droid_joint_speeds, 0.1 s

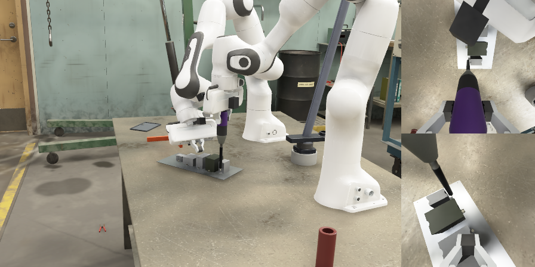R joints 12 24 26 135 84 31 37, 426 0 840, -15 69 -71, 98 19 -2, 0. L joints 36 -13 6 153 2 40 -8, 365 87 973, 1 0 -100, -75 -66 0, 37. Camera 793 1524 1346, -23 -93 -27, -97 23 1

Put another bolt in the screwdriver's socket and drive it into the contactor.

[0.00, 0.00, 0.00, 0.00, 0.00, 0.00, 0.00, 1.00, 0.01, 0.05, 0.03, 0.02, 0.00, -0.07, 0.03, 1.00]
